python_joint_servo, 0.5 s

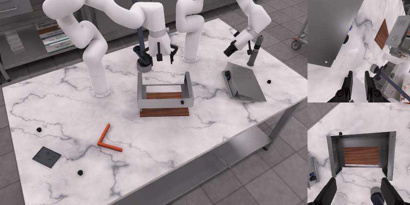R joints 48 -28 1 134 -4 65 80, 316 -60 299, 16 7 -99, -49 -86 -14, 89. L joints 13 -11 -59 140 17 84 -46, 290 437 161, -12 -71 -69, 12 -70 70, 26. Camera 1110 -552 1049, -58 33 -75, 49 87 0
right.servo_j([0.834, -0.497, 0.013, 2.347, -0.066, 1.133, 1.401])
right.gripper.move(0.089)
left.servo_j([0.226, -0.186, -1.033, 2.440, 0.302, 1.464, -0.804])
left.gripper.move(0.026)

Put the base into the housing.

left.servo_j([0.123, -0.178, -1.144, 2.526, 0.445, 1.433, -0.758])
